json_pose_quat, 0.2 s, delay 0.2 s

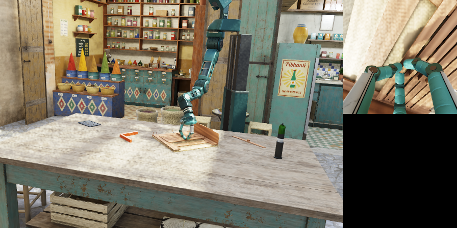R 340 395 37, -1 0 -100, 31 -95 0, 8, tips 0 -4 150, 15 8 152, -14 8 152. Base. Camera 796 2104 605, -19 -95 -23, -98 18 5
{"arm": {"position": [0.340, 0.395, 0.037], "rotation": [0.002, 0.988, 0.155, -0.004], "gripper": 0.008, "thumb": [0.000, -0.004, 0.150], "index": [0.015, 0.008, 0.152], "middle": [-0.014, 0.008, 0.152]}, "base": [0.000, 0.000, 0.000]}

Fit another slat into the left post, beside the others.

{"arm": {"position": [0.340, 0.396, 0.035], "rotation": [0.002, 0.987, 0.158, -0.004], "gripper": 0.000, "thumb": [0.000, -0.001, 0.148], "index": [0.001, 0.003, 0.145], "middle": [0.001, 0.003, 0.144]}}
